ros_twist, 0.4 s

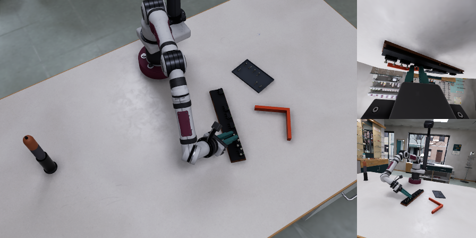R 457 54 36, -15 82 -55, -98 -21 -5, 12. Camera 888 -409 1184, -44 25 -86, 50 86 -1

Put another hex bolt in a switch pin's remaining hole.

twist: {linear: {x: 0.002, y: 0.001, z: 0.010}, angular: {x: -0.01, y: 0.01, z: -0.01}}
gripper: {position: 0.012}
